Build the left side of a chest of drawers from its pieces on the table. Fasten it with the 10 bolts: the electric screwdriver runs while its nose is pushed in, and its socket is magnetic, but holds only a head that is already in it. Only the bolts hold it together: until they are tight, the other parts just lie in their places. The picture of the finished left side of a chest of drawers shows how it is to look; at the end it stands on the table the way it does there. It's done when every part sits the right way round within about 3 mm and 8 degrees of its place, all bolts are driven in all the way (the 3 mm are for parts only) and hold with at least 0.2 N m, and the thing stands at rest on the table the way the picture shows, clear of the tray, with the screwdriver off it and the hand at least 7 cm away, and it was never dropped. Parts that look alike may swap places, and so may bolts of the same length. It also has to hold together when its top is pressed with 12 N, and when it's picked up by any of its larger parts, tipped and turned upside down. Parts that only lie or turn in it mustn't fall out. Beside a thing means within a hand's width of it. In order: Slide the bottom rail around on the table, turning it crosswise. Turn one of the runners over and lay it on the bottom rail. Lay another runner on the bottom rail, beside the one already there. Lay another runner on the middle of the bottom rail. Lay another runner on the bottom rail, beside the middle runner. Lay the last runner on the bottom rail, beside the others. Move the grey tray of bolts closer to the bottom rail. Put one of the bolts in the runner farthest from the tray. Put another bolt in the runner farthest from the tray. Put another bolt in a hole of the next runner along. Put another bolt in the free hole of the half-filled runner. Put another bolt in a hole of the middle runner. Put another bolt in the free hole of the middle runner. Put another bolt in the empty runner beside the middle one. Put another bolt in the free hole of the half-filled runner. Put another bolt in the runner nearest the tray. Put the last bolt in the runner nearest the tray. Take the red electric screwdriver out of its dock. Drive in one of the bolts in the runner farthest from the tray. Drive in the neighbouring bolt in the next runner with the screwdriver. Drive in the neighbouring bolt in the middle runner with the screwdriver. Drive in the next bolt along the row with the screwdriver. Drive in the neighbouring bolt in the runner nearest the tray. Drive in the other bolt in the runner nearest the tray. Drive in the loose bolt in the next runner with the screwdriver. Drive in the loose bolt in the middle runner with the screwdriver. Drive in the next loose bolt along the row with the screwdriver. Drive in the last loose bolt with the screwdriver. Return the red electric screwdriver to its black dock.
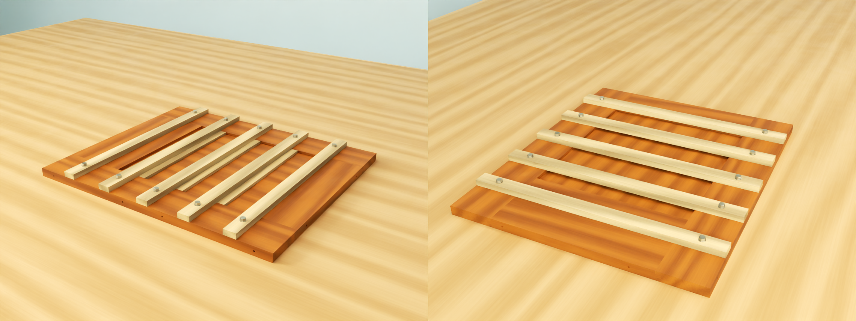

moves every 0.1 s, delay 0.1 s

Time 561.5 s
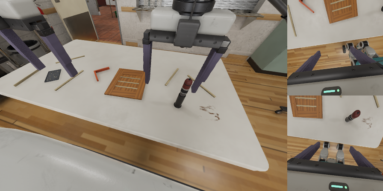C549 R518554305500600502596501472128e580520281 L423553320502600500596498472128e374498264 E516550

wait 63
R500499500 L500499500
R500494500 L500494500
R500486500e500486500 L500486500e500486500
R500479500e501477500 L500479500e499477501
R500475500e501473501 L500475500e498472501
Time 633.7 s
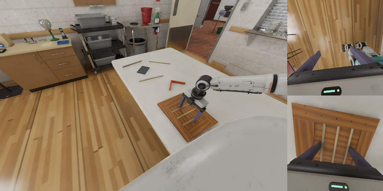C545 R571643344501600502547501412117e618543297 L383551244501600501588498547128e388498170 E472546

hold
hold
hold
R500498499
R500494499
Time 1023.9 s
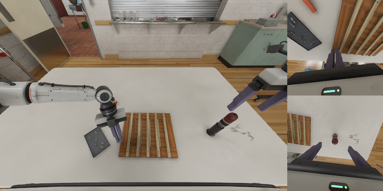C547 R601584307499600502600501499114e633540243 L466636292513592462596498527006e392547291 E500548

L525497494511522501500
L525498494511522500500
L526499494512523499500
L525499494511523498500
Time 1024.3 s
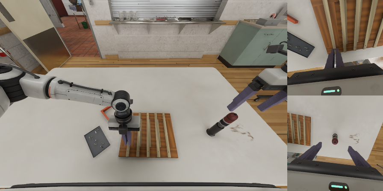C547 R601585307499600502600501499114e633541243 L478636289500597476600498492006e407544299 E500548

L524500494511522497500
L525501495511522496500
L526501495511523495500
L527502495510524494500e526497505
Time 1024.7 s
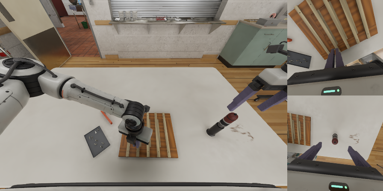C547 R601584307499600502600501499114e633541243 L489636286500600494591498458006e420543303 E500548

Re500503501 L527502495509524493500
L526502497509523493500
L526502497508522492500
L526504496507522491500
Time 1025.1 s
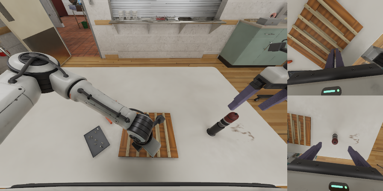C547 R601583307499600502600501499114e633541244 L500636285510599507570498428006e430541305 E500548

L527504496507523491500
L527504496506523490500
L527503497505522490500
L527504497504522489500
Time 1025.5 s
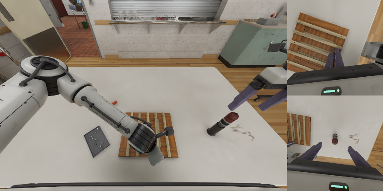C547 R601584307499600502600501499114e633541244 L512637283526596510541498409006e433543305 E500548

L527505497503523489500
L525504497502521489500e500502500
Re500500500 L522503498502518490500
L517501498501514493500
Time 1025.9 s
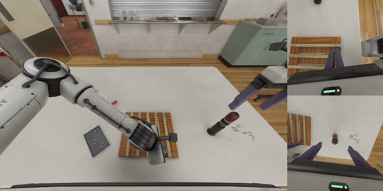C547 R601582307499600502600501499114e633540244 L524638282543590503509499400006e433544305 E500548

L511501499500509496500
L505501499500504498500
L501500500
hold
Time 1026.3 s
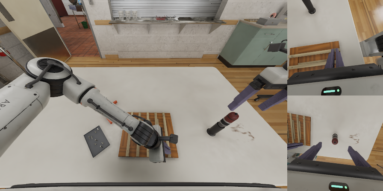C547 R601583307499600502600501499114e633541243 L528640281548587498497499400006e434544305 E500548

hold
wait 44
L500502500
L500504500
L500506500
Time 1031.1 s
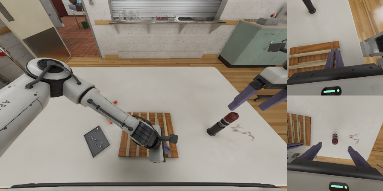C547 R601583307499600502600501499114e633541244 L528640281548588498497499400006e434545305 E500548

L500507501
L500506501
L500505500
L501504500
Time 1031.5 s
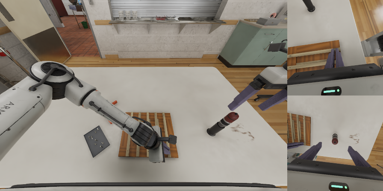C547 R601583307499600502600501499114e633541244 L528643282548588498497499400006e434547305 E500548

L501503500
hold
L500501500
L500502500
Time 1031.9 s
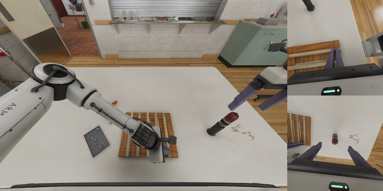C547 R601583307499600502600501499114e633541244 L528644282548588498497499400006e435548304 E500548

L500502500
L500502500
L500502500
hold
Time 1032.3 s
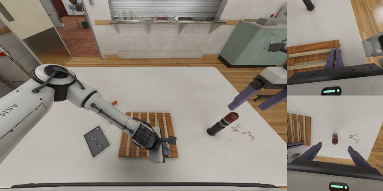C547 R601583307499600502600501499114e633541244 L528645282548588498497499400006e435549304 E500548

hold
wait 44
L500501500
L500502500500500500515
L500502500500500500506
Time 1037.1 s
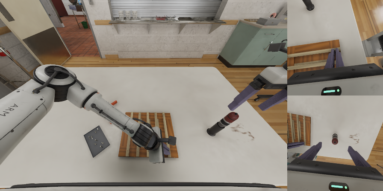C547 R601583307499600502600501499114e633541244 L528646282548588498497499400006e435549304 E500548

hold
hold
hold
hold
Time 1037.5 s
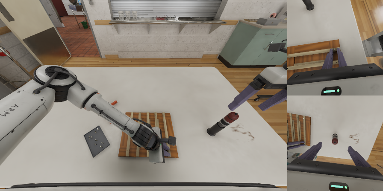C547 R601583307499600502600501499114e633541244 L528646282548587498497499400012e435549304 E500548

L500500500
L500497500
L499493500
L495489500500501502500
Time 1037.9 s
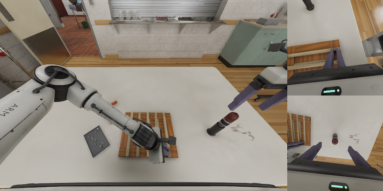C547 R601583307499600502600501499114e633541244 L528644281548588498497499400012e434548304 E500548

L490486501500501504500
L481486502500501508500
L470488504500502512500
L460491505501503516500
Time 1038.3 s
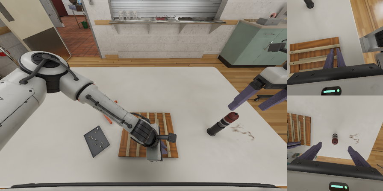C547 R601583307499600502600501499114e633541244 L519638282538592497495499400012e434536305 E500548

L452493506501504519500
L448494505501504521500
L446494505502504522500e507472495
L447495505502504522500
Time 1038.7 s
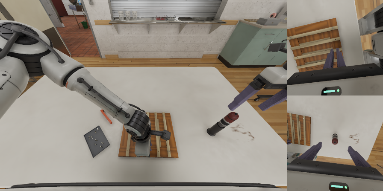C547 R601584307499600502600501499114e633541243 L498636285509600498490499401012e435523303 E500548

L449497505502504522500
L450499505502504521500
L450500505503503521500e515491497
L450501505503503521500
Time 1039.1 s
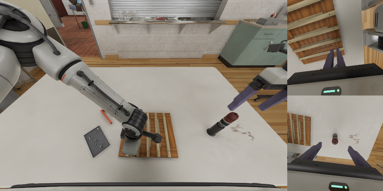C547 R601584307499600502600501499114e633541243 L479635287483598501485499401012e437519302 E500548

L448503505503504522500
L447505506504504523500e506520505
L447506506505504522500e495535509
Re500500500 L450507506505504521500e492539508
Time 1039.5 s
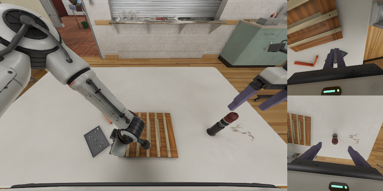C547 R601584307499600502600501499114e633541244 L456636289452587508480498402012e442521302 E500548

L454508505505504519500e493538505
L458508504504503517500e491538503
Re500499500 L463506504504503516500e489535501
L471505503504502512500e489531499
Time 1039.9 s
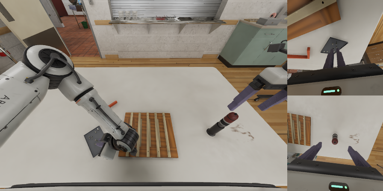C547 R601584307499600502600501499114e633541243 L437640291431570516476499403012e438538305 E500548

Re500503501 L480504502503502508500
L489502502501501505500
L497501500
hold
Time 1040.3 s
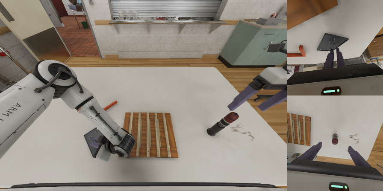C547 R601584307499600502600501499114e633541243 L429641292424562520474499404012e435546305 E500548

hold
hold
hold
hold
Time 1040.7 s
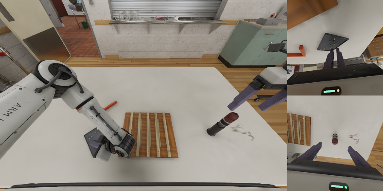C547 R601584307499600502600501499114e633541244 L429641292424562520474499404012e435546305 E500548

hold
hold
hold
hold
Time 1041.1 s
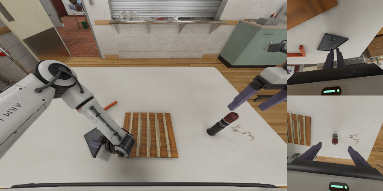C547 R601584307499600502600501499114e633541244 L429641292424562520474499404012e435546305 E500548

hold
hold
hold
hold
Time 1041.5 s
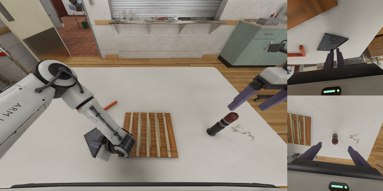C547 R601584307499600502600501499114e633541244 L429641292424562520474499404012e435546305 E500548

hold
hold
hold
hold
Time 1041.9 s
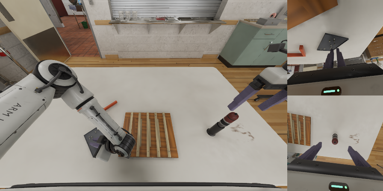C547 R601584307499600502600501499114e633541244 L429641292424562520474499404012e435546305 E500548

hold
hold
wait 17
L500503500
L500505500
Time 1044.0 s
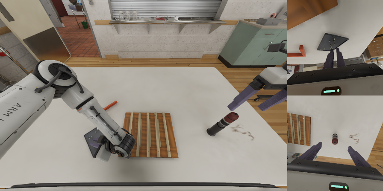C547 R601584307499600502600501499114e633541244 L429641292424562520474499404012e435546305 E500548

L499509500
L499511499
L499510499
L500508500
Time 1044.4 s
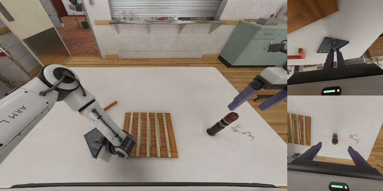C547 R601584307499600502600501499114e633541244 L429646292424562520474498404012e436550304 E500548

L500506500
L500503500
L500501500
hold
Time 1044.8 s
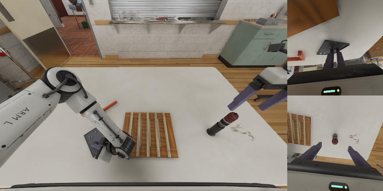C547 R601584307499600502600501499114e633541244 L429647292424562520474499404012e436551304 E500548

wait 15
L500501500500500500488
hold
hold
hold
hold
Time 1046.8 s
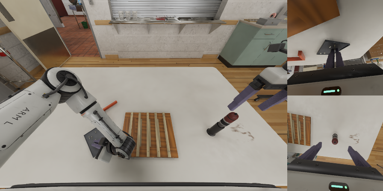C547 R601584307499600502600501499114e633541244 L429647292424562520474499404006e436551304 E500548

hold
L500500500
L500497500
L501492500500500499500
L505487502500499497500
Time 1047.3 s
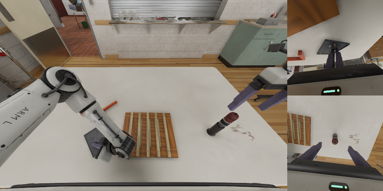C547 R601584307499600502600501499114e633541243 L429646292424562520474499404006e436550304 E500548

L511485506499499495500
L520486511497498491500
L528488515496497487500
L534491518496497484500
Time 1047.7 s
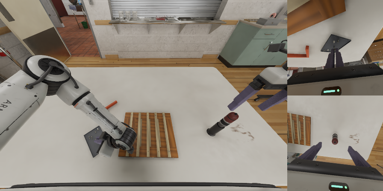C547 R601584307499600502600501499114e633541244 L436640295431570516476499403006e432543305 E500548

L538493521496497482500
L540493521496497481500
L540494521497497481500e485489497
L541495522497496481500
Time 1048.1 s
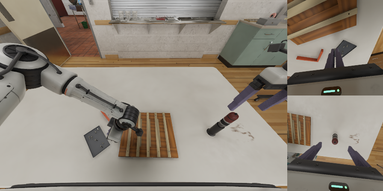C547 R601584307499600502600501499114e633541243 L454636305455589508481499402006e423535304 E500548

L542497522497496480500
L544498522497496479500
L546499523497497479500
L545501523497497479500e493510499
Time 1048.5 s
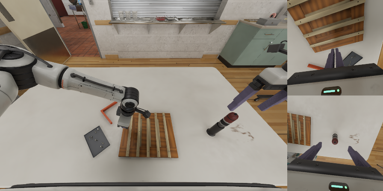C547 R601584307499600502600501499114e633541243 L471635314479598502486499401006e419536303 E500548

Re500501500 L544503522498496479500
L545504523499496478500
L545505523499496478500e497521499
Re500499500 L545505522499496479500
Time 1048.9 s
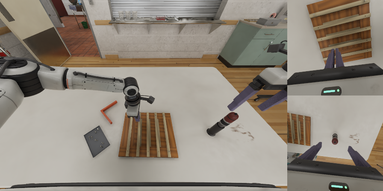C547 R601583307499600502600501499114e633541244 L493635326515599498491499400006e417543302 E500548

L544507520499496480500
L543507520500496480500
L538509517500497482500
L527506512500498487500
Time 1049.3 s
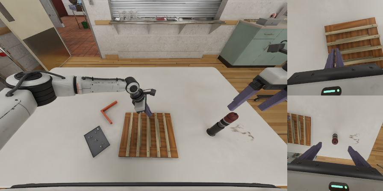C547 R601584307499600502600501499114e633541244 L509639333539592498496499400006e419552302 E500548

L516504507500498493500
L507502502500499497500
hold
hold
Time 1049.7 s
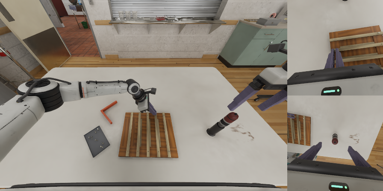C547 R601584307499600502600501499114e633541243 L515640336548588498498499400006e420558301 E500548

L499501500
hold
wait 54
L501502500
L501505500
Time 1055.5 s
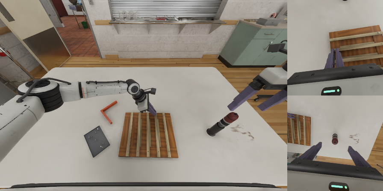C547 R601584307499600502600501499114e633541243 L515640336548588498498499400006e420558301 E500548

L501508499
L500508499
L500506500
L500504500
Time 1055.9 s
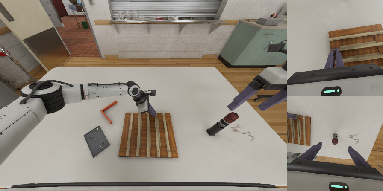C547 R601584307499600502600501499114e633541243 L515643336548588498498499400006e421560301 E500548

L501503500
hold
L500501500
L500502500
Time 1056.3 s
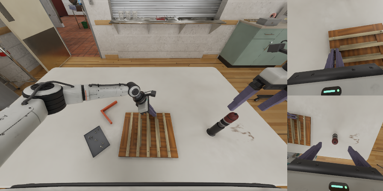C547 R601584307499600502600501499114e633541243 L515644336548588498498499400006e422561300 E500548

L500503500
L500503500
L500502500
L500501500
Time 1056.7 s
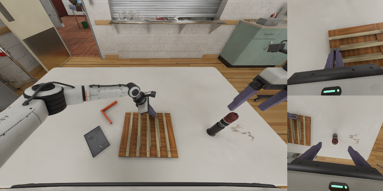C547 R601584307499600502600501499114e633541243 L515645336548588498498499400006e422562300 E500548

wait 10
L500501500
L500502500
L500502500500500500515
L500501500500500500506
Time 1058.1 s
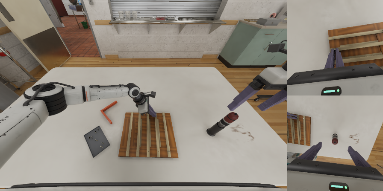C547 R601584307499600502600501499114e633541243 L515646336548588498498499400006e422562300 E500548

hold
hold
hold
hold
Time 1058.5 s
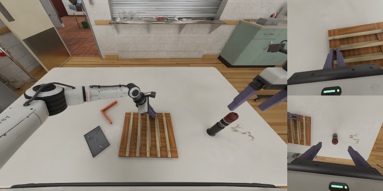C547 R601584307499600502600501499114e633541243 L515646336548588498498499400012e422562300 E500548

L500498500
L500494500
L499490500500499500500
L496487498500497502500
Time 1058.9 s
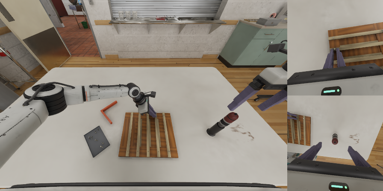C547 R601584307499600502600501499114e633541243 L515645336548588498498499400012e422562300 E500548

L490487495500492504500e492480503
L483489492499485507500
L479492490498481509500
L477494488497479510500
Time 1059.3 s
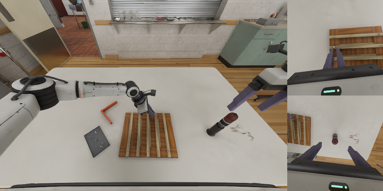C547 R601584307499600502600501499114e633541243 L511640334543590504511499401012e418555301 E500548

L476495488496478511500
L475496487495477511500
L475497487495477511500e502485502
L475498486494477510500
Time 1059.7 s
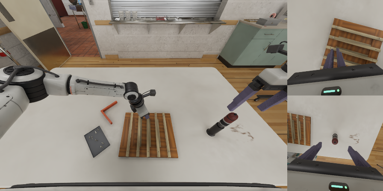C547 R601584307499600502600501499114e633541243 L499638328524597510547498411012e416545302 E500548

L477497486493478509500
L476497486492477509500
L476498486491476508500
L476498486490476507500e498496500
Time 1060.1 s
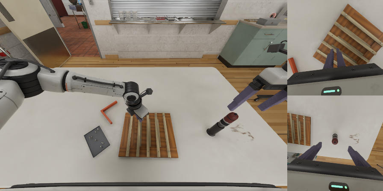C547 R601584307499600502600501499114e633541243 L490636322509599507571498430012e416543302 E500548

Re500501500 L476498487489477507500
L477498488489478506500
L478499489490478505500
L477500488489477504500
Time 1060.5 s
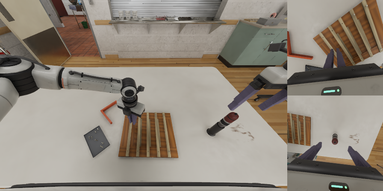C547 R601584307499600502600501499114e633541244 L478635316499600491593498463012e413541301 E500548

L477499489488477502500
L477500489489478501500
L478501490489478501500
L477501490488477500500
